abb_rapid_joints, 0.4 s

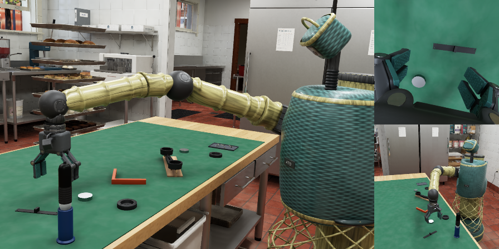R joints 109 4 44 38 -42 -82 -31, 1022 -78 110, -1 0 -100, 80 -60 -1, 104. Torso joints 455. Base. Camera 1065 1100 523, -37 -91 -20, -93 36 5
MoveAbsJ [109.0,4.2,43.9,37.9,-42.5,-81.8,-31.4], vmax, fine, tool0;
g_MoveTo 103.9;
Set_torso [455.1];
Set_base [0.0,0.0,0.0];

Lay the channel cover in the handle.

MoveAbsJ [102.2,-0.1,43.7,23.6,-42.7,-85.0,-40.9], vmax, fine, tool0;
